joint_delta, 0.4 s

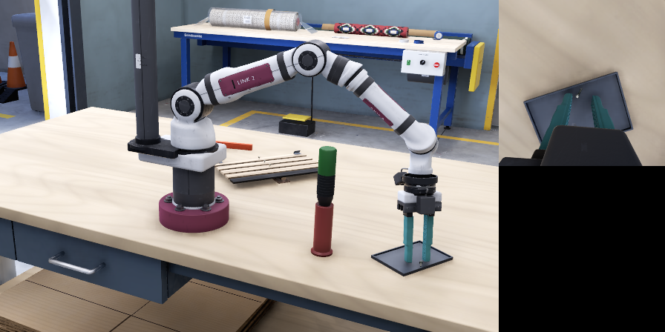R joints 84 61 68 -26 55 54, 19 -534 20, -14 -10 -98, -58 82 0, 28. Camera -1171 -719 600, 85 42 -32, 44 -90 2

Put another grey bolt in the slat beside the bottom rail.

R499505501501494507500
